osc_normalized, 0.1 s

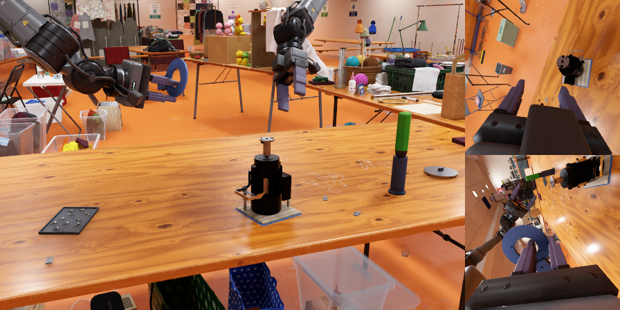R 210 -135 1079, -7 97 -24, -9 -25 -97, 27. L 317 143 1047, 54 -41 -73, -79 5 -61, 70. Base. Camera 1160 -602 1236, -79 53 -29, 56 83 -1

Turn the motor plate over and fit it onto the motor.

[0.000, 0.000, 0.000, 0.000, 0.000, 0.000, 1.00, -0.034, -0.054, 0.006, -0.026, -0.052, -0.103, -0.63, 0.000, 0.000, 0.000]
